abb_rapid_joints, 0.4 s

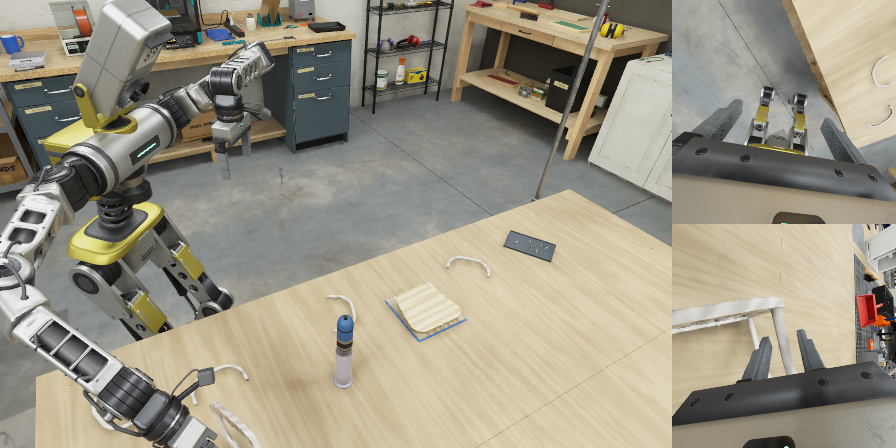R joints 96 67 -118 59 121 -27 -92, 601 -566 166, 73 -2 -68, 63 -35 69, 36. L joints 122 24 -90 106 -58 95 -97, 339 45 359, 0 0 -100, 0 -100 0, 110. Torso joints 390. Base. Camera 836 -840 907, -20 77 -60, 96 27 2
T_ROB_R: MoveAbsJ [96.3,67.3,-117.7,58.6,120.8,-27.0,-92.0], vmax, fine, tool0;
T_ROB_R: g_MoveTo 36.0;
T_ROB_L: MoveAbsJ [122.2,24.2,-89.6,105.7,-58.1,95.0,-97.2], vmax, fine, tool0;
T_ROB_L: g_MoveTo 110.0;
Set_torso [389.9];
Set_base [0.0,0.0,0.0];

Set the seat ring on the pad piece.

T_ROB_R: MoveAbsJ [95.0,66.4,-116.8,57.2,121.8,-26.9,-93.1], vmax, fine, tool0;
T_ROB_R: g_MoveTo 39.0;
